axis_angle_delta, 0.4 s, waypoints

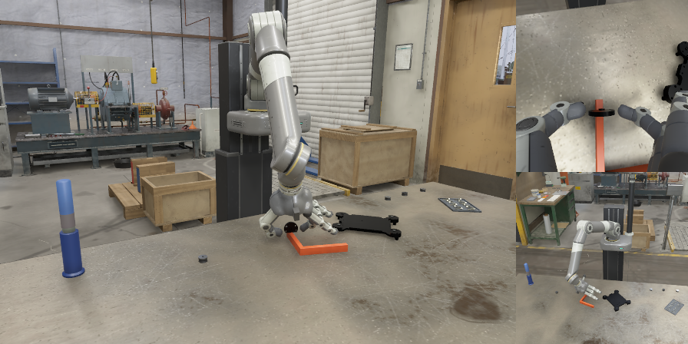R 497 -167 21, -39 31 -87, 39 91 15, 51, tips 0 -38 160, 30 122 160, 0 36 162, -30 117 164. Base. Camera 1325 -763 426, -84 49 -22, 50 86 0

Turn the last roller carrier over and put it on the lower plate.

position: 0.4 -0.2 0.0; rotation: -0.31 -0.95 -0.01 28.0; gripper: 5.1; thumb: 0.0 0.1 -0.1; index: 0.0 0.3 -0.3; middle: 0.0 0.0 0.0; ring: 0.0 0.5 -0.5
